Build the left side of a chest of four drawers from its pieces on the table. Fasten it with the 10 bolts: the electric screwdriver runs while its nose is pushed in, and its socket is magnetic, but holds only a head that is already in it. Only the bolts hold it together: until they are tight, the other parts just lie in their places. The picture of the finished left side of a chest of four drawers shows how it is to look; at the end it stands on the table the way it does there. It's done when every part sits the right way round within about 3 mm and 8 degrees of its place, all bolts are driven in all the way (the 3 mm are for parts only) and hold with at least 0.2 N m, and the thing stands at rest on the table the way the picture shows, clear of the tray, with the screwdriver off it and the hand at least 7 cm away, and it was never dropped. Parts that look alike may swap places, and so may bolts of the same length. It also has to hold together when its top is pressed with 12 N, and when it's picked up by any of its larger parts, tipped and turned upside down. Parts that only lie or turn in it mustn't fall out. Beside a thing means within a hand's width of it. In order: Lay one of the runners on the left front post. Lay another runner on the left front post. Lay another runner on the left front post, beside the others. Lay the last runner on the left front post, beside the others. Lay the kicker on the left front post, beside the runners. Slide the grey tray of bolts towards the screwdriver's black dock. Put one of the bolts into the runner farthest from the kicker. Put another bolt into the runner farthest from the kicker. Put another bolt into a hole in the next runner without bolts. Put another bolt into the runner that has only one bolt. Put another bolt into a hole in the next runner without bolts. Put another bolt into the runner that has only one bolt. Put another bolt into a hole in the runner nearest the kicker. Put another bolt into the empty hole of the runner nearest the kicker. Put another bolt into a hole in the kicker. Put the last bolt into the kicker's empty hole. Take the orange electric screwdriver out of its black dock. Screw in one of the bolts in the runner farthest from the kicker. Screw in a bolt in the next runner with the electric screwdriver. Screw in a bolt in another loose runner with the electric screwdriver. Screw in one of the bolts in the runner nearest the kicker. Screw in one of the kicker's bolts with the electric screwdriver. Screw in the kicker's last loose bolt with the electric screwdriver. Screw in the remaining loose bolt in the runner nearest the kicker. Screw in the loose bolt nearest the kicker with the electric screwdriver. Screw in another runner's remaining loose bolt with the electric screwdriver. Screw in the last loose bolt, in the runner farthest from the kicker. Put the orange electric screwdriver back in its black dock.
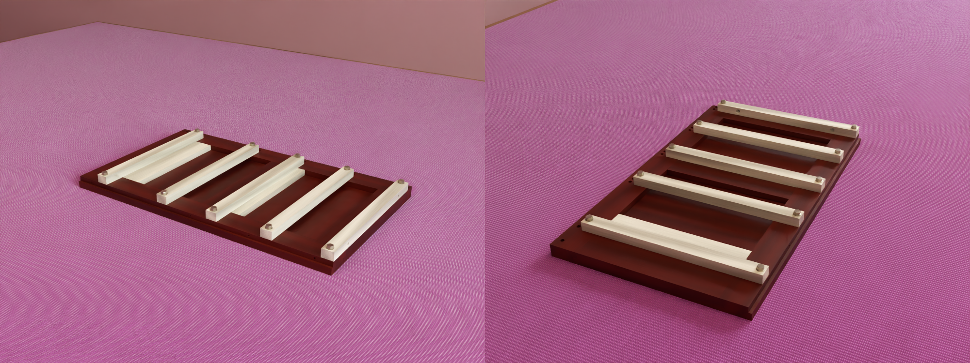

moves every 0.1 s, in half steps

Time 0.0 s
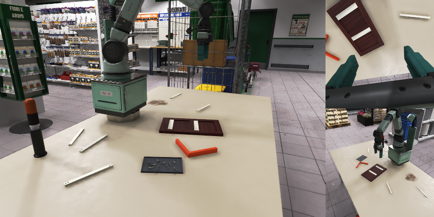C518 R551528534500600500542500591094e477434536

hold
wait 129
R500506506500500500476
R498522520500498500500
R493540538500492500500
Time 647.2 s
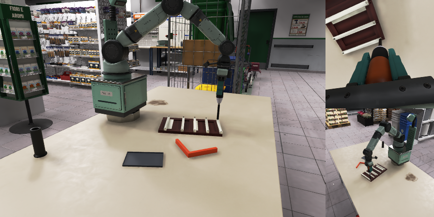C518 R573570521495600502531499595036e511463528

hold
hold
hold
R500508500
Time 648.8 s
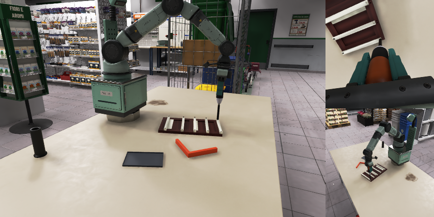C518 R573571521495600502531499595036e511464528

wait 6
R494504500501500496500
R479500500499500484500
R465500501498500473500
R455502504496500468500
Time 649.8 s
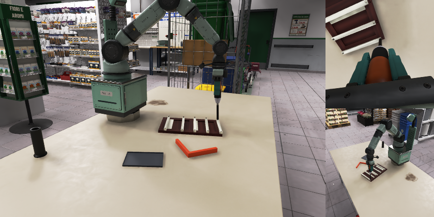C518 R569570521506600502530497595036e506457528

R453506504495500466500
R451510505495500466500
R459510503497500470500
R472504503496500482500
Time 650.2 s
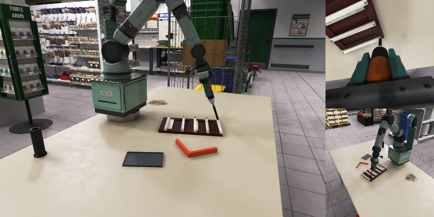C518 R560572522533594499529491595036e497448527

R490490501498500501500
R510472499502500520500
R518460498504500532500
R513458500504500539500
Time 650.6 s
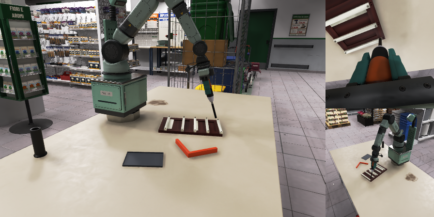C518 R560568522522597499530494595036e496447529

R504470501504500539500
R502484499503500537500
R499494498503500530500
R492500501501500516500
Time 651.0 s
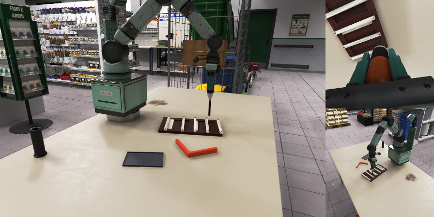C518 R560564522496600502530499595036e502452529

R488502502
R492500502
hold
hold
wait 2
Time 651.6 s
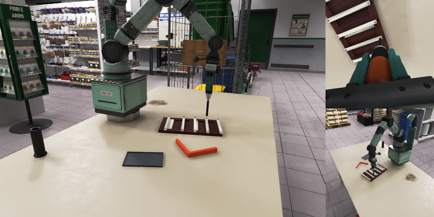C518 R559565522494600502530500595036e502452529

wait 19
R499506503
R499514504
R499514504
R500506500
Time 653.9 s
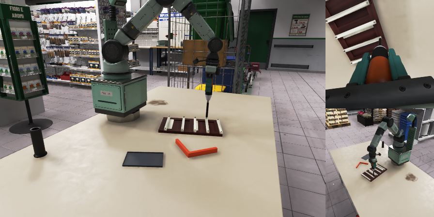C518 R559567523494600502530500595036e503453529

R500502500
R500502500
R500502500
R500504500
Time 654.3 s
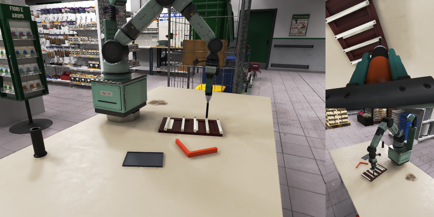C518 R559568523494600502530500595036e503454529

hold
R498502501
hold
hold
R500502500
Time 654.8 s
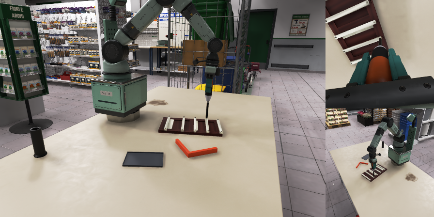C518 R559567523494600502530500595036e503453529

hold
hold
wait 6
R500504500
R498506501
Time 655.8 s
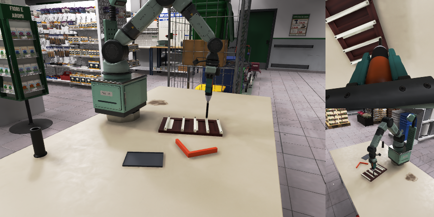C518 R559568523494600502530500595036e503454529

hold
R498506501
hold
R500506500
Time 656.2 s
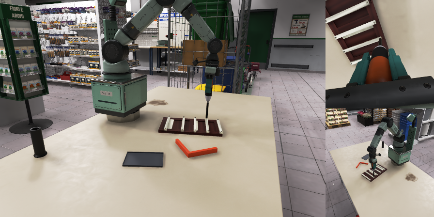C518 R559568523494600502530500595036e503454529

R500506500
hold
R500506500
hold
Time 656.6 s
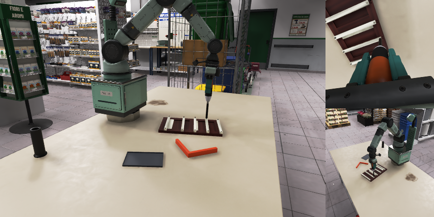C518 R559569523494600502530500595036e503454529

hold
R500506500
hold
hold
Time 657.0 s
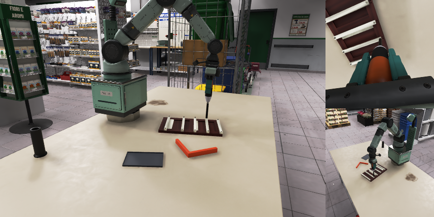C518 R559569523494600502530500595036e504454529

hold
R498506501
hold
R500506500
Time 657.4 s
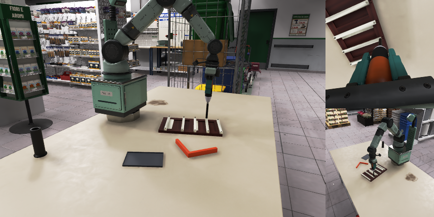C518 R559569523494600502530500595036e504454529

hold
hold
R498506501
hold
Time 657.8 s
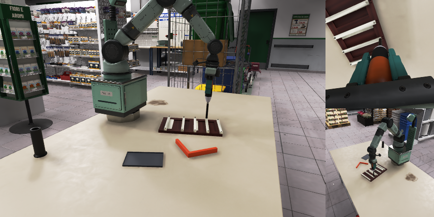C518 R559569523494600502530500595036e504454529

R500506500
hold
R499508498
hold
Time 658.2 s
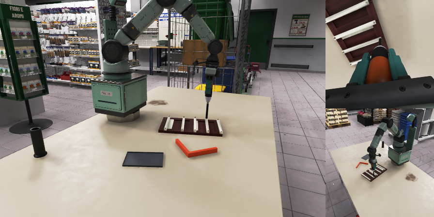C518 R559569523494600502530500595036e504455529

hold
R498504501499500498500
R498506501
hold
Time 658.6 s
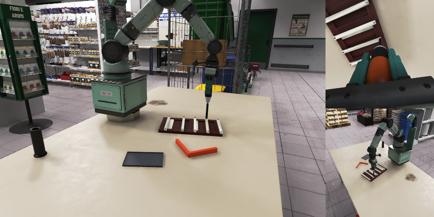C518 R559569523495600502530499595036e504454529

hold
R500506500
hold
hold
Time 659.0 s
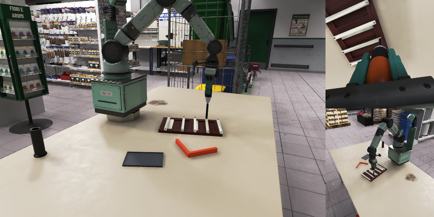C518 R559570523494600502530500595036e504454529

R500506500
R500508500
hold
R500506500
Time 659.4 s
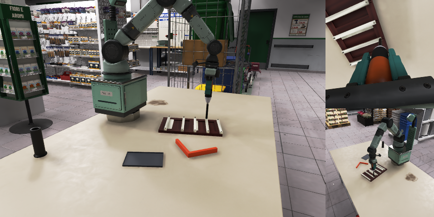C518 R559570523494600502530500595036e504455529

hold
hold
hold
R500506500
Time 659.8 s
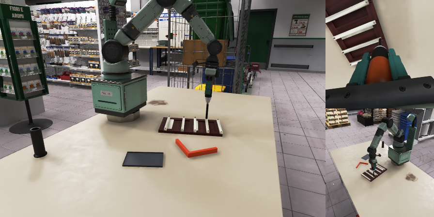C518 R559570523494600502530500595036e504455529

hold
R500508500
hold
R500506500
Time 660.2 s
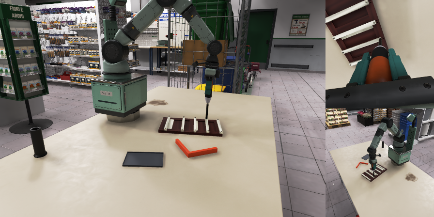C518 R559570523494600502530500595036e504455529

hold
hold
hold
R500506500
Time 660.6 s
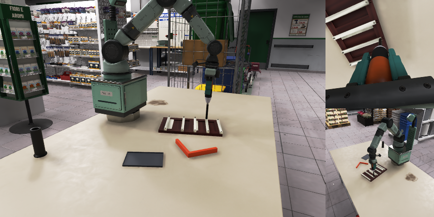C518 R559570523494600502530500595036e504455529

hold
hold
R500508500
hold
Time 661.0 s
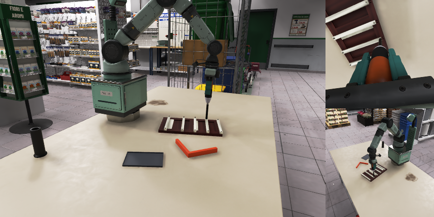C518 R559570523494600502530500595036e504455529

R500506500
hold
hold
hold
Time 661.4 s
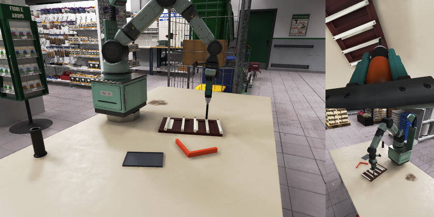C518 R559570523494600502530500595036e504455529

R500506500
hold
hold
hold
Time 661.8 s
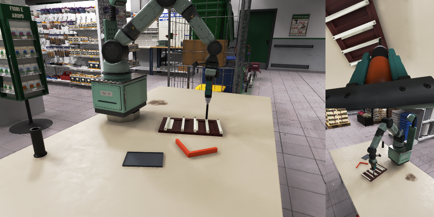C518 R559571523494600502530500595036e504455529

hold
hold
hold
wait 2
R498506501
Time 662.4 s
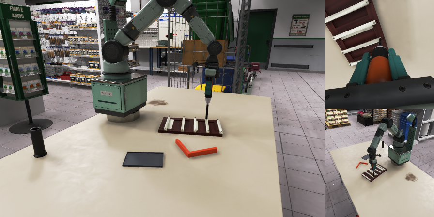C518 R559571523494600502530500595036e504455529

R484504501498500488500
R466500500497500476500
R454500502496502468500
R453504503496502468500
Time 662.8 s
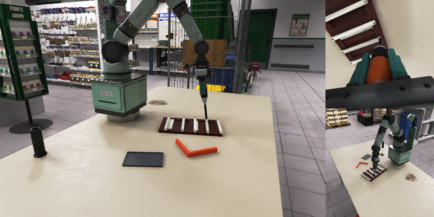C518 R552570524514599500530495595036e497448529

R453510504496500468500
R453512504496500468500
R463508503495500477500
R477500501497500490500
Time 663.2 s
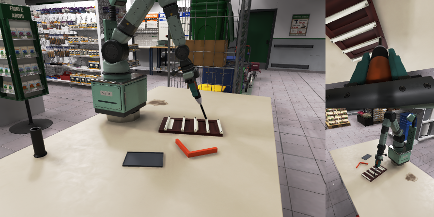C518 R543572525535594497529492595036e490443529

R501482497501500508500
R516462499504500526500
R516456499503500537500
R508462499504500539500
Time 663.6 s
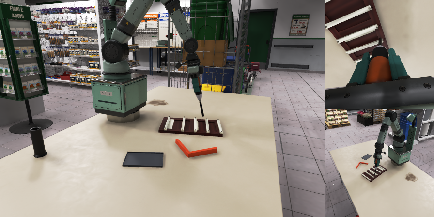C518 R545567524519598499530495595036e489441530

R506476500503500537500
R506488498505500536500
R496498501503500524500
R488502502
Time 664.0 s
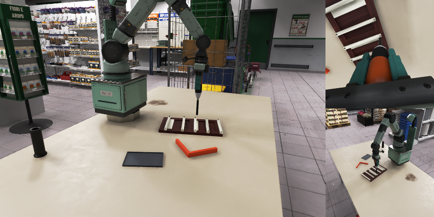C518 R545564524495600502531499595036e494445530

R490502501
R496500499500500500500
R500498500
hold
hold
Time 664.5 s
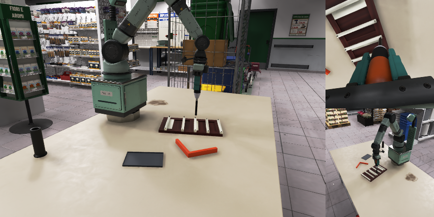C518 R544565524495600502531499595036e493445530

hold
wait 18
R500502500
R497510503
R495514506
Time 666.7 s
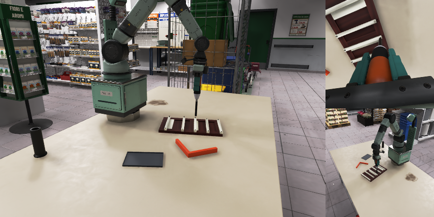C518 R544566525495600502531499595036e494445530

R497510505
hold
R500502500
R500502500
